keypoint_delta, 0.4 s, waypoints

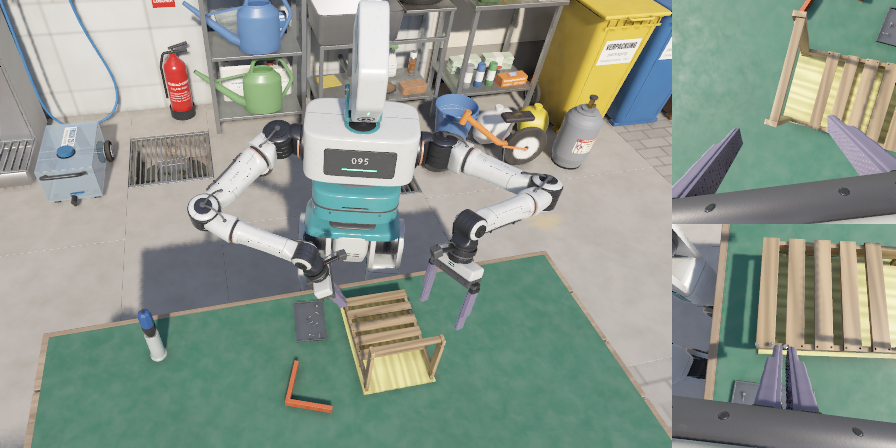R 72 1291 952, 43 90 9, 12 4 -99, 6. L 325 1115 803, -13 95 -28, -58 16 80, 116. Base. Camera 1395, 3 71 71, 100 -4 0

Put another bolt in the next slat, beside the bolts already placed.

R497521498532484493531482505 L500500500501501500500499500 B500500500
